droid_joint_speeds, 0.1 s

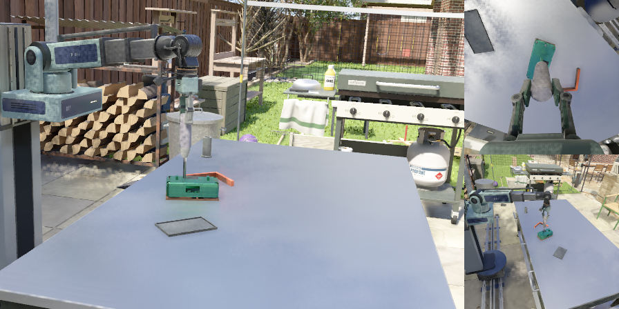R joints 21 97 89 89 0 -97 -58, 643 -224 258, 2 0 -100, -61 79 -1, 37. Torso joints 675. Base. Camera 1143 -1907 555, -20 95 -23, 98 21 5

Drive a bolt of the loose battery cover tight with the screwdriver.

[0.00, -0.03, -0.002, -0.002, 0.00, 0.03, 0.00, 0.71, 0.000, 0.000, 0.000, 0.00]
